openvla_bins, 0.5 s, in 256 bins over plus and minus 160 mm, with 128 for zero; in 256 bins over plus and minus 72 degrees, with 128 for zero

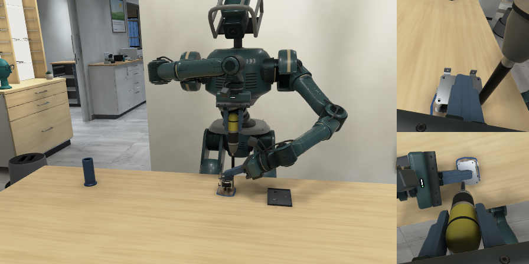R 118 -16 1108, 2 96 28, -98 -3 18, 35. L 105 143 1134, -83 34 44, 36 -27 89, 0. Base. Camera 530, -3 -96 -28

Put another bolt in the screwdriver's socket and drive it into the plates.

127 103 121 128 128 128 0 133 125 126 128 128 128 4 128 128 128
